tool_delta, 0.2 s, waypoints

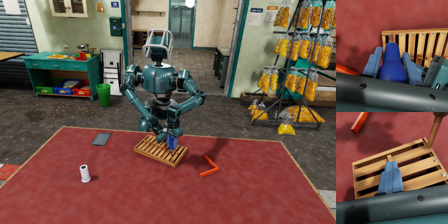R 57 802 1029, 65 59 -48, -59 0 -81, 0. L 47 701 938, 0 100 -2, -72 1 69, 35. Base. Camera 1625, 1 47 88, 100 -3 0

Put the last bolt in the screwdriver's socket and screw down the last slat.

R500500500 L501501502499500501465 B500500500
